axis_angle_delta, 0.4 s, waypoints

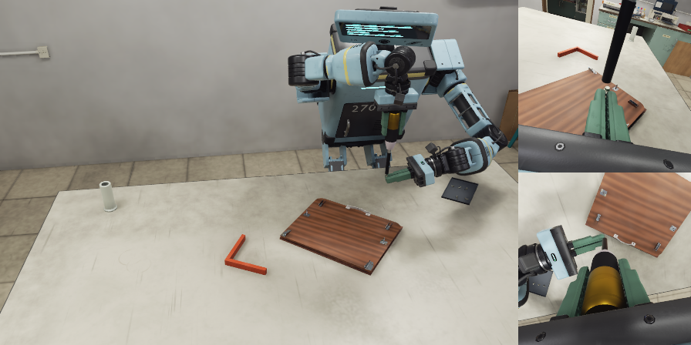R 554 -98 352, 1 0 -100, -2 -100 0, 35. L 550 -84 183, -1 -97 -23, -100 1 0, 2. Base. Camera 1791 -573 995, -85 6 -52, 8 100 -3

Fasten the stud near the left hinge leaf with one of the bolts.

right position: 0.0 0.0 0.1; gripper: 2.5
left position: 0.4 -0.1 0.7; gripper: 0.0
base: 0.0 0.0 0.0
